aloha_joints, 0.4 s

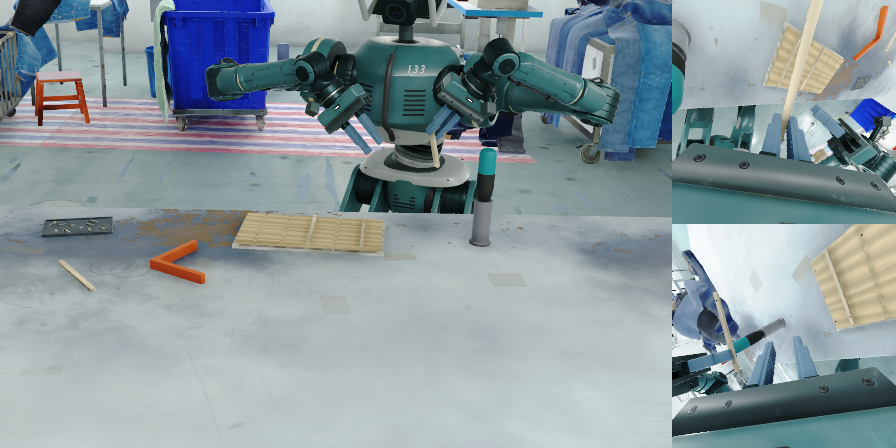R joints 91 26 -76 98 -73 62 72, 439 72 209, 0 70 -71, 0 -71 -70, 25. L joints 99 65 -73 106 -54 85 74, 412 202 248, 2 -60 -80, 45 -71 54, 9. Torso joints 255. Base. Camera 2154 696 705, -87 -36 -35, -39 92 3
[1.719, 1.136, -1.282, 1.846, -0.943, 1.489, 1.296, 0.08, 1.593, 0.450, -1.324, 1.719, -1.280, 1.075, 1.249, 0.23, 0.255, 0.000, 0.000, 0.000]

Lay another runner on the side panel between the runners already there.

[1.600, 1.106, -1.327, 2.011, -0.988, 1.201, 1.009, 0.00, 1.598, 0.437, -1.324, 1.709, -1.282, 1.075, 1.252, 0.23, 0.249, 0.000, 0.000, 0.000]
